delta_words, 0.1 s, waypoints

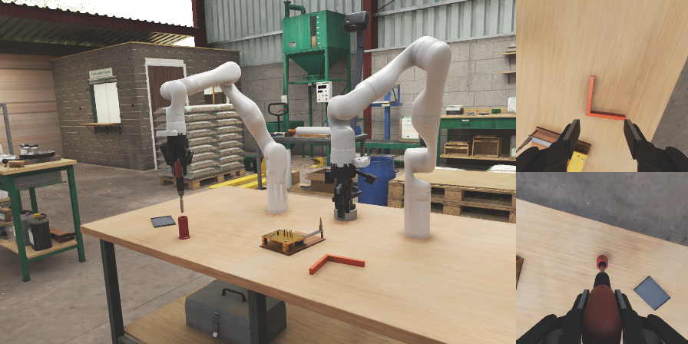R -324 259 1583, -1 100 -3, -91 1 42, 35. L 246 345 1208, 0 100 0, -42 0 -91, 60. Camera 1297, -1 18 98, 100 5 0

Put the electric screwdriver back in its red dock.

R right 0 tipaway 0 close 10 L right 0
